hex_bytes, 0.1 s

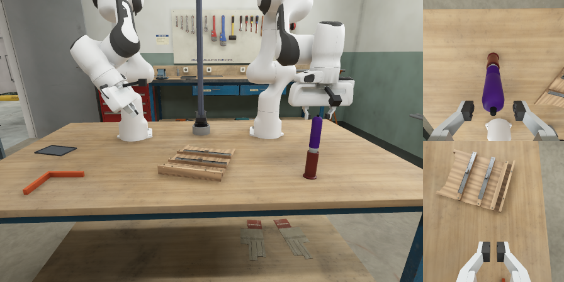R -276 198 862, 55 83 2, 3 0 -100, 9. L 356 197 809, 0 100 0, -100 0 -4, 54. Camera 1186, 0 33 94, 100 0 0

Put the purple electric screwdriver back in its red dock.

800800800800800800E1F7F57FE73880080080051C
